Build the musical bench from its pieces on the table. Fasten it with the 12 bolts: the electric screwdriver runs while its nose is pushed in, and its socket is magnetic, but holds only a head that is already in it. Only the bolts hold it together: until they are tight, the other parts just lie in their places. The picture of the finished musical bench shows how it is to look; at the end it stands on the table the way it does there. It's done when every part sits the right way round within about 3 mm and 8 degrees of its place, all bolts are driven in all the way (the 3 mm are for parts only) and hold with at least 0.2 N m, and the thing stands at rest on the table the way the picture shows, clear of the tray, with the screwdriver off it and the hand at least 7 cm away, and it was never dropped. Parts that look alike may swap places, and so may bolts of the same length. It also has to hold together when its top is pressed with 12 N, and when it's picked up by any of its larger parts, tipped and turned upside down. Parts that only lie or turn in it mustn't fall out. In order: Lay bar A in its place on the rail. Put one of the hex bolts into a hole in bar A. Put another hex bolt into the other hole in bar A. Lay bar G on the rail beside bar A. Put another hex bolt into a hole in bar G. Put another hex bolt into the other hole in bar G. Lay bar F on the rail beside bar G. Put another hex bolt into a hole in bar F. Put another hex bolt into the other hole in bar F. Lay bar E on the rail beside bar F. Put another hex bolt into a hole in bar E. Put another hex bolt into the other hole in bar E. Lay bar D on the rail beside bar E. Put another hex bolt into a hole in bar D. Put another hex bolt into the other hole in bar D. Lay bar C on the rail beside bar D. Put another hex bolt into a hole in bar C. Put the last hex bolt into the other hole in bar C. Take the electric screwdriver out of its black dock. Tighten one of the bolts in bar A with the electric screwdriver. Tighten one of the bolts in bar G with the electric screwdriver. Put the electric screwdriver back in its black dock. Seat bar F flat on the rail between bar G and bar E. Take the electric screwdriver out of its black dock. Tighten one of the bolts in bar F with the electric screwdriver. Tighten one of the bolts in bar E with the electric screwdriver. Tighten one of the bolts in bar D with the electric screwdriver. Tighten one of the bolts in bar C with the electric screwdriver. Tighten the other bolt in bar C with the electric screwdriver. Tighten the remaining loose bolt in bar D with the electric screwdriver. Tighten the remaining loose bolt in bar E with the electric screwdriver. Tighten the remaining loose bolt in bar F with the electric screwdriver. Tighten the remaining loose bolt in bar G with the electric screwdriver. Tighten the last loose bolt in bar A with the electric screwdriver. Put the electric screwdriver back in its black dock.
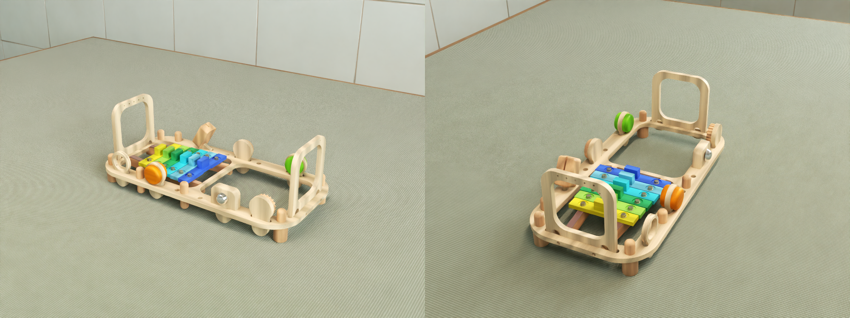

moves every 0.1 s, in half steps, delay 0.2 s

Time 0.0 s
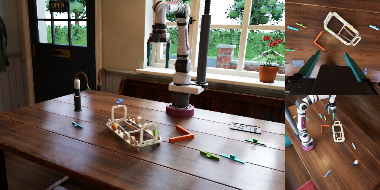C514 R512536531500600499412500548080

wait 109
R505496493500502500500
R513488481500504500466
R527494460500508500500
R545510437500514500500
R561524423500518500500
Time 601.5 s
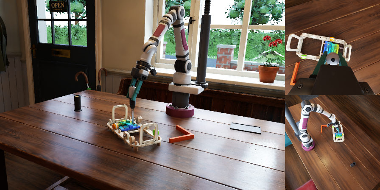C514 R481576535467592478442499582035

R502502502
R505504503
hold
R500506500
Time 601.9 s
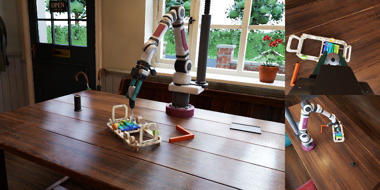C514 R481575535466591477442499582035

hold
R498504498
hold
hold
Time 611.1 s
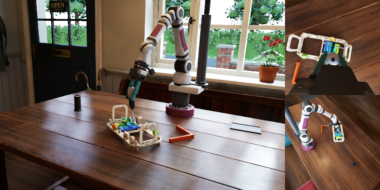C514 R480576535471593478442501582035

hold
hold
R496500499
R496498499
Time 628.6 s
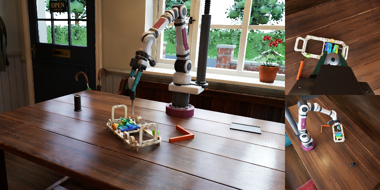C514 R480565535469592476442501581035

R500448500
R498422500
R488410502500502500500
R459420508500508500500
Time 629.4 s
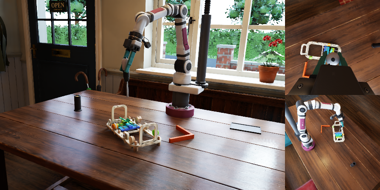C514 R470543537469593479447502585035

R398504544499518504500
R401504549499518504500
R402504555501518504500
R408506562501518504500
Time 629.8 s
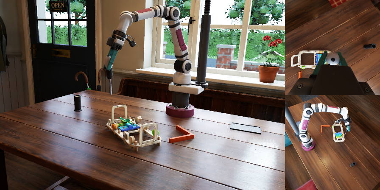C514 R449543545466592482458502591035

R413510565501518504500
R415512569501516504500
R418512570501516504500
R423512576501516504500
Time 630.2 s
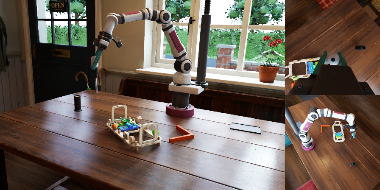C514 R430544558463592487469501595035

R426514581501516504500
R430516584502516502500
R435516587502516502500
R442518592501516504500
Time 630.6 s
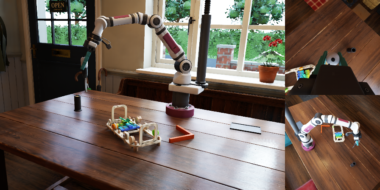C514 R414547574460591491480501598035

R445518596501516504500
R450520601501516504500
R455526598503514504500
R464548588502512502500
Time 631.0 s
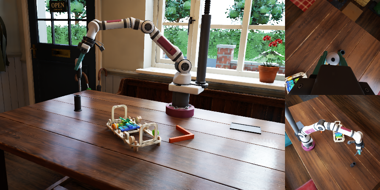C514 R402551593459591496491500600035

R474568568502510502500
R488586535500506502500
R498590509
R502574500
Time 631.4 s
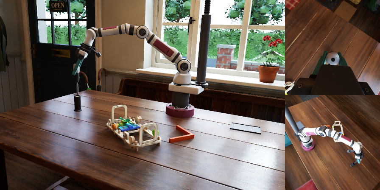C514 R395562609457590500499500600035

R502550498
R502524498
hold
hold
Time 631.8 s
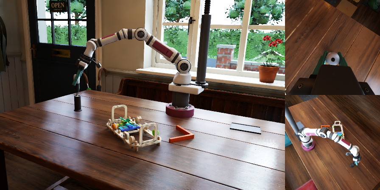C514 R395577609457590500499500600035

hold
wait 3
R500504500
R500516500
R500526500
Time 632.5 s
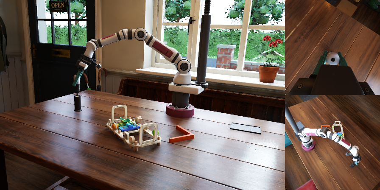C514 R395577609457590500499500600035

R500524502
R500520502
R500516500
R502510500
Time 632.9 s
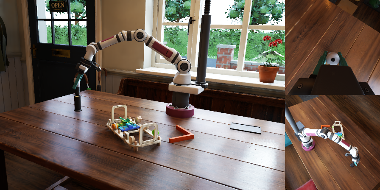C514 R395582609457590500499500600035

R500504500
hold
hold
hold
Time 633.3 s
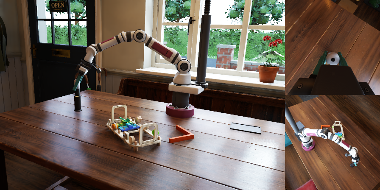C514 R395583609458591500499500600035

hold
R500502500500500502525
hold
hold
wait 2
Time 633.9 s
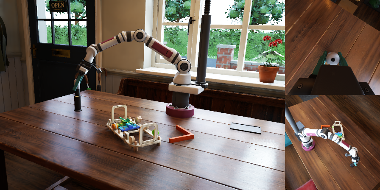C514 R395584609457590500499500600050

hold
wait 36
R510496500
R529490501
R545474502
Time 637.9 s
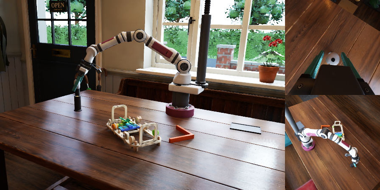C514 R395584609457590500499500600060

R559456501
R554436496502496498500
R534416485503494495500
R519422470505486493470
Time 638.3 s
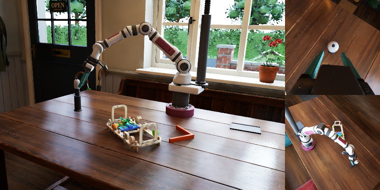C514 R406575609456590500498499600060

R519450450508476490500
R524484434512470490500
R527506430512466490500
R530520431512466488500
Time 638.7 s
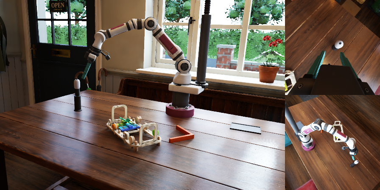C514 R410564601460592499486495599044

R532522431512466488500
R532522433512466490500
R535522435512466490500
R537522438512466490500
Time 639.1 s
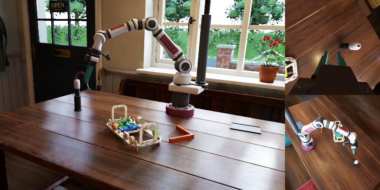C514 R417567586468595499462488592030

R540522440510466490500
R540520442511466492500
R542520443511466492500
R543518445513466492500
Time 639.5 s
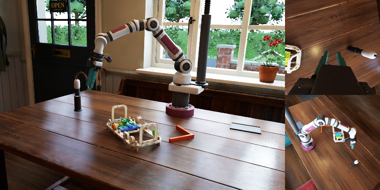C514 R426572572475597501437482575030

R543518449512466490500
R544518451512466490500
R542518453511466492500
R544518453511466492500
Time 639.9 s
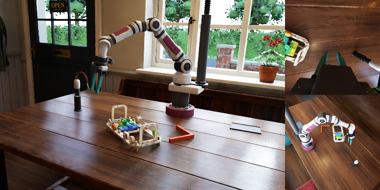C514 R434576562479598505421481558030

R545516457513466492500
R545514459513466492500
R546516461513466492500
R550516462513466492500
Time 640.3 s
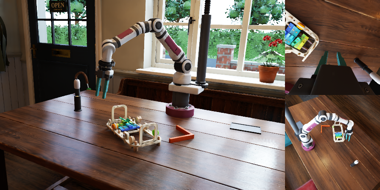C514 R445580551483598510407481532030

R549516466513466492500
R549516468511466492500
R549516468513466493500
R547514471513466493500
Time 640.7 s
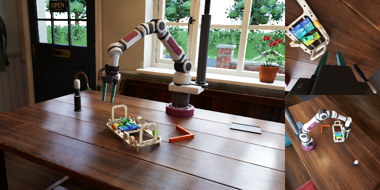C514 R455583544485598515401484505030

R547516471513466492500
R550516472513466492500
R550516474513468493500
R547516477513468493500
